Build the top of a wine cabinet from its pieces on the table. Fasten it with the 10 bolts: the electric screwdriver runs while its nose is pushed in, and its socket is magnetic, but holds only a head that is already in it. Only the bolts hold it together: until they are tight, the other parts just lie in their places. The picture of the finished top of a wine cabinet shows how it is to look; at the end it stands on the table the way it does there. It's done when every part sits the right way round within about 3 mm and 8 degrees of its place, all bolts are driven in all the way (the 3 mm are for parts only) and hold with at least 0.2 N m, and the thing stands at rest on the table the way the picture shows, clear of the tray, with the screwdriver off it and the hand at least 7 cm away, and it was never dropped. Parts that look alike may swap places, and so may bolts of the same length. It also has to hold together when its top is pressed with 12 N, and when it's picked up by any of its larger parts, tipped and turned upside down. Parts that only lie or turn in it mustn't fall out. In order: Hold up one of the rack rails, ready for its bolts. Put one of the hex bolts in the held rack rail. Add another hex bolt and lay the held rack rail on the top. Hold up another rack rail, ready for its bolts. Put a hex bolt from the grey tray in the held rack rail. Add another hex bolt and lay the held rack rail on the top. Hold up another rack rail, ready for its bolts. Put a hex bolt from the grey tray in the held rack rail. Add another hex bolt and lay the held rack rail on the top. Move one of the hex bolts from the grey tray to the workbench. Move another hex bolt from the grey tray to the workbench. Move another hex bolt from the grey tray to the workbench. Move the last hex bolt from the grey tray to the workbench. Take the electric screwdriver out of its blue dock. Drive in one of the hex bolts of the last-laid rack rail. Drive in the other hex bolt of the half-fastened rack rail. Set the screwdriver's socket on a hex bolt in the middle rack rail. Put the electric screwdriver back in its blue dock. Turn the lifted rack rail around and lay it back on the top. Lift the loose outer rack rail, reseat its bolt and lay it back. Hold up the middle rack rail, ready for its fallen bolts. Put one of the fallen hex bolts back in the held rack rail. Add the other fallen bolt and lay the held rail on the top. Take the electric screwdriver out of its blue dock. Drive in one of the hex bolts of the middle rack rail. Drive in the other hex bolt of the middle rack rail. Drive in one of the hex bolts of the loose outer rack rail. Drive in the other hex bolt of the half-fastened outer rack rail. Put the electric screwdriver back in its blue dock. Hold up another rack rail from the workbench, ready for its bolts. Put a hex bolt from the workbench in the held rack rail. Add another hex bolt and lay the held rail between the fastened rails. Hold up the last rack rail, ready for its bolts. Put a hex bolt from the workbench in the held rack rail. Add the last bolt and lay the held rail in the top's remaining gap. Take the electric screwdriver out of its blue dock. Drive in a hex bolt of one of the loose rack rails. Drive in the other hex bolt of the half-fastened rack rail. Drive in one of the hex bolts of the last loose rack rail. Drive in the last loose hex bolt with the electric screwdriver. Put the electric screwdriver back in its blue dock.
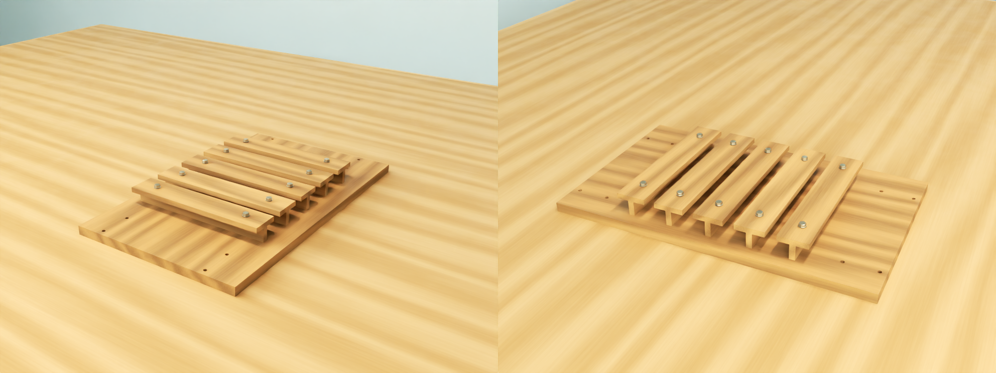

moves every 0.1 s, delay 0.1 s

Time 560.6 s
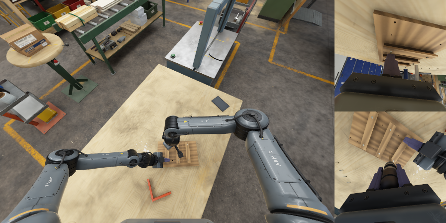C564 R507689282503600501425503434035e573591286 L501716260566575503496499600000e393620253 E500564

R507499479 L501489512
R502499479e498499500 L500493521
R501500479 L500498526
R498500480 L501503524
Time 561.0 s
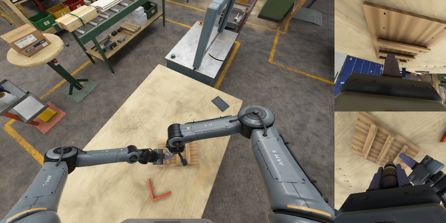C564 R509689273503600501425503434035e574590286 L502713269566575503496499600000e394617256 E500564

R495500480 L500508519
R488500481 L499510511
R482500485 L500509504
R480501487e473500503 L500507500
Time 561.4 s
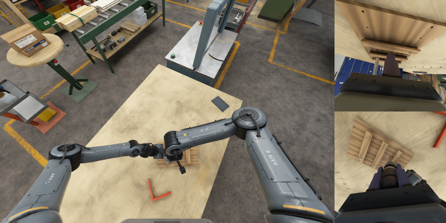C564 R504689265503600501425503434035e568593286 L502717274566575503496499600000e396619258 E500564

R482502489e472493504 L500506499
R487502494 L500505500
R493502497 L500504501
R498503498 L500504500
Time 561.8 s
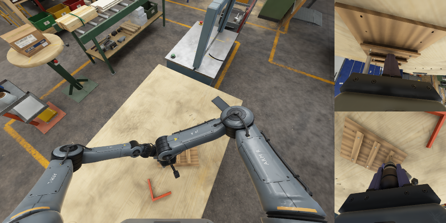C564 R499691261503600501425503434035e559592287 L502719274566575503496499600000e397620257 E500564

L499504499
L498504500
L497505501
L497506501
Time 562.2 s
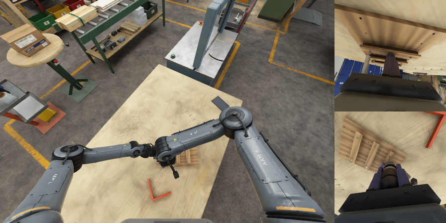C564 R499691261503600501425503434035e559592287 L502720274567575503497499600000e397620257 E500564

hold
hold
hold
hold
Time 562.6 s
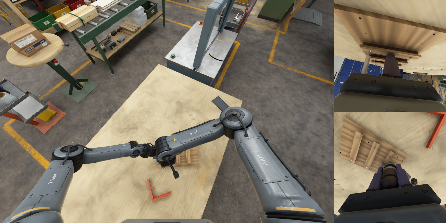C564 R499691261503600501425503434035e559592287 L501720274567574503497499600000e397620257 E500564

hold
hold
hold
hold
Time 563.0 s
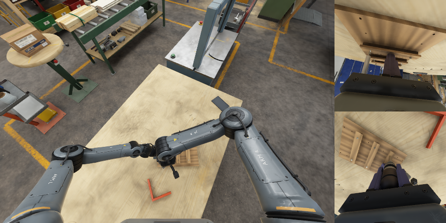C564 R499691261503600501425503434035e559592287 L501720274567574503497499600000e397620257 E500564

hold
hold
hold
hold
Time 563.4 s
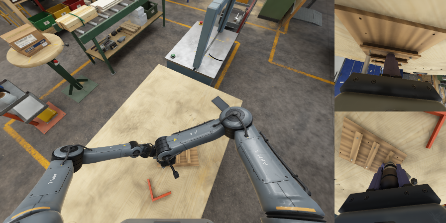C564 R499691261503600501425503434035e559592287 L501720274567574503497499600000e397620257 E500564

hold
L497506501
hold
hold
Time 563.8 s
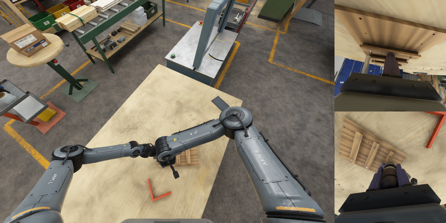C564 R499691261503600501425503434035e559592287 L501720274567574503497499600000e397620257 E500564

hold
hold
hold
R499500501
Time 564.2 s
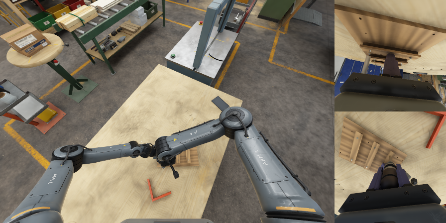C564 R499691261503600501425503434035e559592287 L501720274567574503497499600000e397620257 E500564

R498501501
R498501501
hold
hold
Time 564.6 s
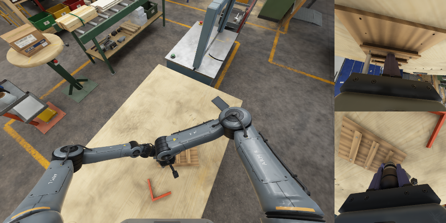C564 R498692262503600501425503434035e559592287 L501720274567574503497499600000e397620257 E500564

hold
hold
hold
hold
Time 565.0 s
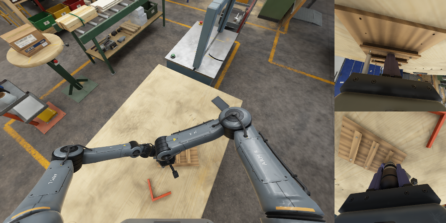C564 R498692262503600501425503434035e559592287 L501720274567574503497499600000e397620257 E500564

hold
hold
hold
hold
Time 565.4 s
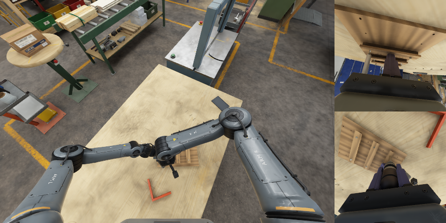C564 R498692262503600501425503434035e559592287 L501720274567574503497499600000e397620257 E500564

hold
hold
hold
hold
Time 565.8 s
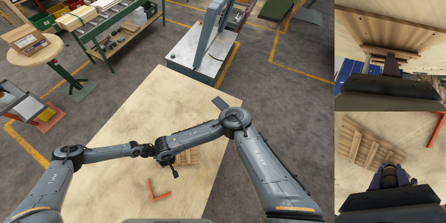C564 R498692262503600501425503434035e559592287 L501720274567574503497499600000e397620257 E500564

hold
hold
R499499500
hold
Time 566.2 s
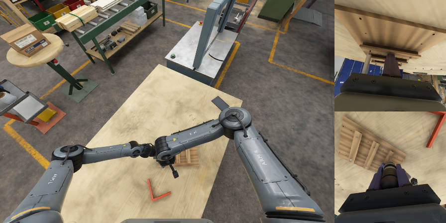C564 R498692262503600501425503434035e559592287 L501720274567574503497499600000e397620257 E500564

hold
hold
hold
hold
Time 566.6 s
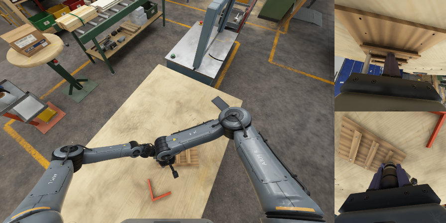C564 R498692262503600501425503434035e559592287 L501720274567574503497499600000e397620257 E500564

hold
hold
hold
hold
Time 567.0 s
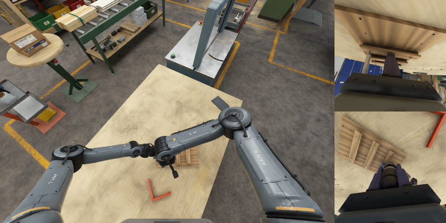C564 R498692262503600501425503434035e559592287 L501720274567574503497499600000e397620257 E500564

hold
hold
hold
hold
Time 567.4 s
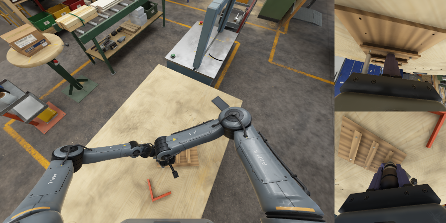C564 R498692262503600501425503434035e559592287 L501720274567574503497499600000e397620257 E500564

hold
hold
hold
R499500500
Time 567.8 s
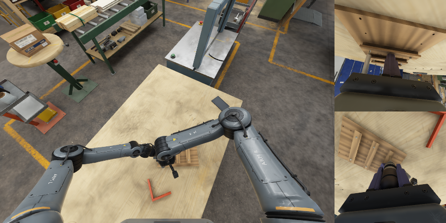C564 R498692262503600501425503434035e559592287 L501720274567574503497499600000e397620257 E500564

R499501500
R500502500
R500502500
R500503500
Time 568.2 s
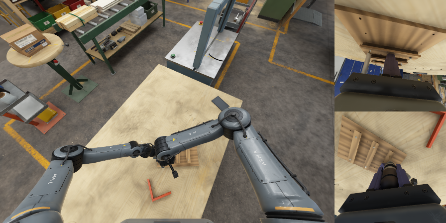C564 R498692262503600501425503434035e558593287 L501720274567574503497499600000e397620257 E500564

hold
R500503500
hold
hold
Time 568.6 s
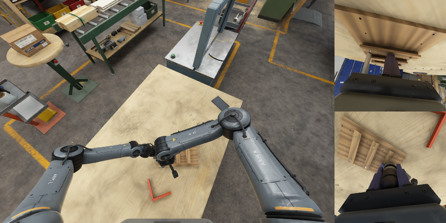C564 R498693262503600501425503434035e558593287 L501720274567574503497499600000e397620257 E500564

R500503499
hold
hold
hold
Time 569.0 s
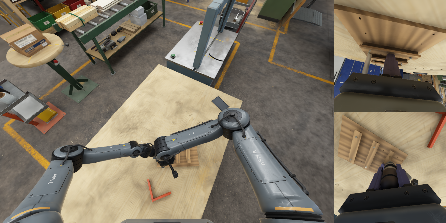C564 R498693261504600501425503434035e558593286 L501720274567574503497499600000e397620257 E500564

hold
hold
hold
hold
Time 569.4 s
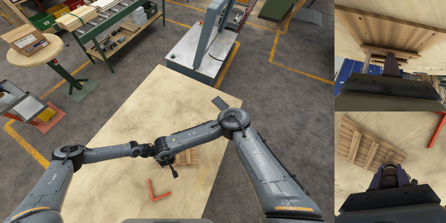C564 R498693262503600501425503434035e558593286 L501720274567574503497499600000e397620257 E500564

R500502500
R501504500
hold
R501504499
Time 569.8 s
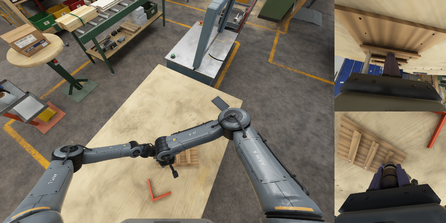C564 R498694262503600501425503434035e559593286 L501720274567574503497499600000e397620257 E500564

hold
R501505500
hold
R500504500
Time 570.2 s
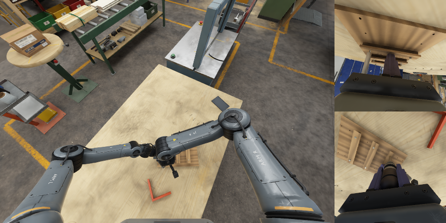C564 R498694262503600501425503434035e559594286 L501720274567574503497499600000e397620257 E500564

R500505499
hold
hold
R501504500
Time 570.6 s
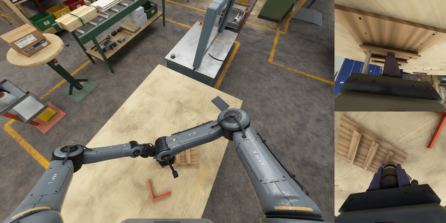C564 R498694261503600501425503434035e558594286 L501720274567574503497499600000e397620257 E500564

hold
hold
hold
R500505499
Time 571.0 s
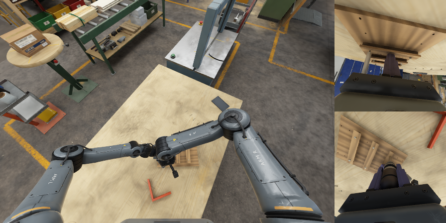C564 R498694262503600501425503434035e559594286 L501720274567574503497499600000e397620257 E500564

hold
hold
R501505500
hold
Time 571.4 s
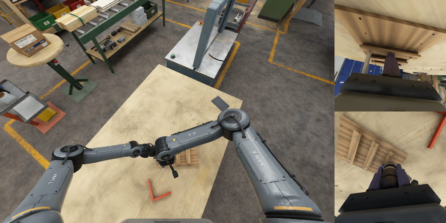C564 R498695262503600501425503434035e559594286 L501720274567574503497499600000e397620257 E500564

hold
hold
hold
hold
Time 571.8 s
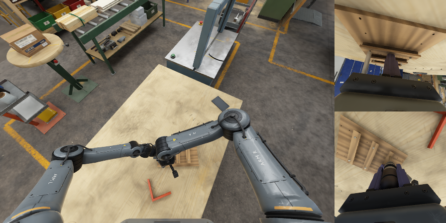C564 R498695262503600501425503434035e559594286 L501720274567574503497499600000e397620257 E500564

hold
R500505499
hold
hold
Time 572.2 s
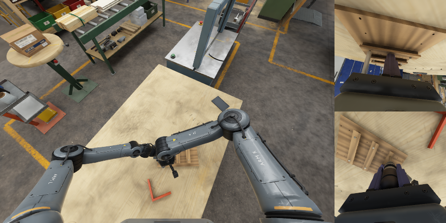C564 R498695261503600501425503434035e558594286 L501720274567574503497499600000e397620257 E500564

R501505500
hold
hold
hold
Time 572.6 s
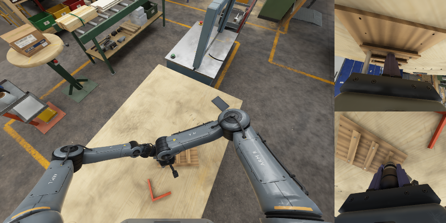C564 R498695262503600501425503434035e559594286 L501720274567574503497499600000e397620257 E500564

R500505499
hold
R501506499
hold
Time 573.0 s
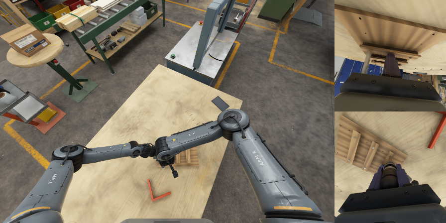C564 R498695261503600501425503434035e558595286 L501720274567574503497499600000e397620257 E500564

R501505500
hold
hold
R500505499
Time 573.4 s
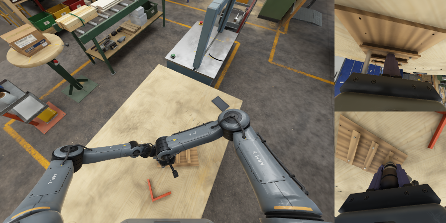C564 R498695262503600501425503434035e559595286 L501720274567574503497499600000e397620257 E500564

hold
hold
R501505500
hold
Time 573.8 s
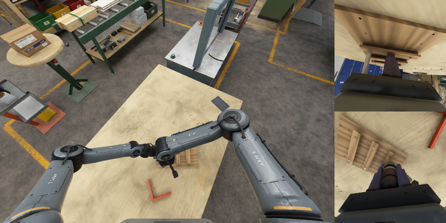C564 R498696262503600501425503434035e559595286 L501720274567574503497499600000e397620257 E500564

hold
R500506499
hold
hold
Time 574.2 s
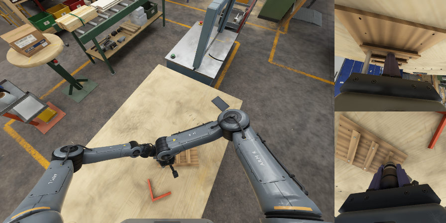C564 R498696262503600501425503434035e558595286 L501720274567574503497499600000e397620257 E500564

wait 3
R501504500
R501502500
R501499499
R500495499
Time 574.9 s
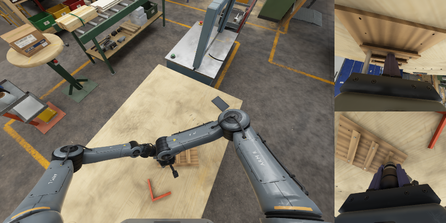C564 R498695262503600501425503434035e559594286 L501720274567574503497499600000e397620257 E500564

R501491500
R502487500
R507487500 L497505500
R513490500 L498503500
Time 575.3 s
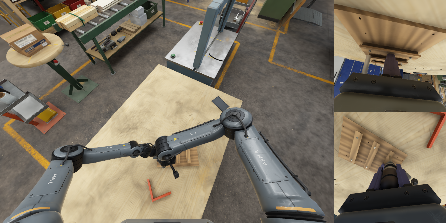C564 R500690261503600501425503434035e561592287 L501719274567574503497499600000e397620257 E500564

R519494501 L499500500
R524498501500500501500 L500496500
R527500500 L506491503
R528501500e528494497 L512488507
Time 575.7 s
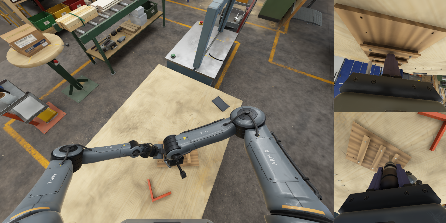C564 R510689262502600501425502434035e572590287 L502718274566575503496499600000e397619257 E500564

R525502501501500501500 L518490512
R519502501 L522494516
R512503500 L526496518
R505503500 L525496519
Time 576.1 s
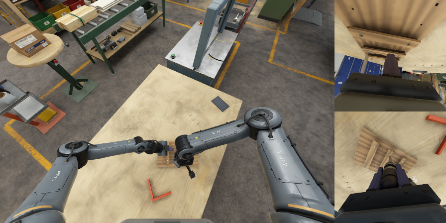C564 R518691262501600502425502434035e581590285 L512715281566575503496499600000e405620262 E500564

R501502500 L523497518
R500501500 L520499516
L514502511
L508505506
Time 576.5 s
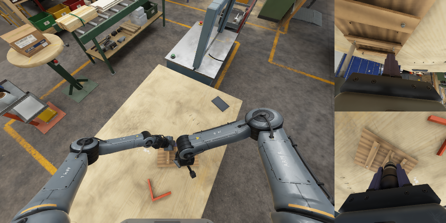C564 R519692262501600502425502434035e581590285 L520714288566575503496499600000e413621265 E500564

L503506502
L501505500
L500505500
L500504501
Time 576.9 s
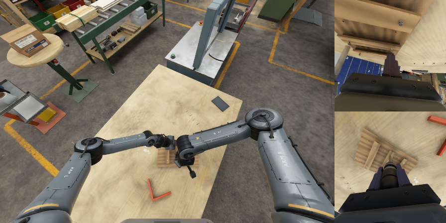C564 R519692262501600502425502434035e581590285 L521716288566575503496499600000e415622265 E500564

L499504500
L498504500
L498504500
L498505501
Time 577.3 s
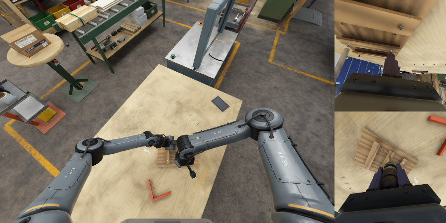C564 R519692262501600502425502434035e581590285 L521717288566575503496499600000e416622265 E500564

L497506500
hold
L497507499
Le502500503
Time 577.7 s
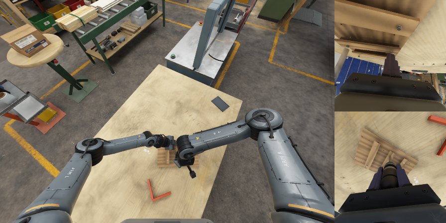C564 R519692262501600502425502434035e581590284 L521718289567574503496499600000e416622264 E500564

hold
hold
hold
hold
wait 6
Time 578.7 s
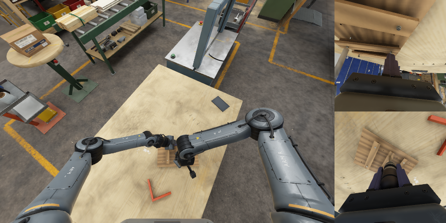C564 R519691262501600502425502434035e581590285 L521717289567574503496499600000e416621265 E500564

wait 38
L498506498
L499505498
L500503498
L500501499
